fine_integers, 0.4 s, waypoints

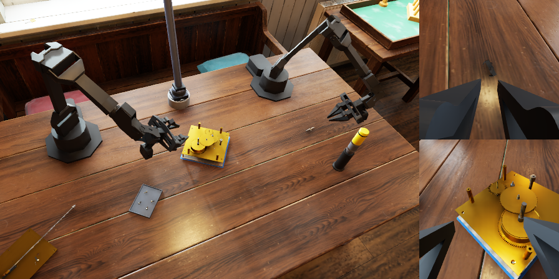R 264 -92 118, -20 80 -57, 98 22 -4, 60. L 388 543 75, -17 -78 -61, -97 23 -2, 15. Camera 937 -359 1001, -54 31 -78, 42 91 7
26380,-9202,11818,-14399,-17617,-7094,6002,38828,54305,7538,14402,-18327,7292,1461

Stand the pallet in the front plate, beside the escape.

26651,-9807,11236,-14363,-17693,-7552,5998,38081,52852,5631,14362,-18240,7246,1461
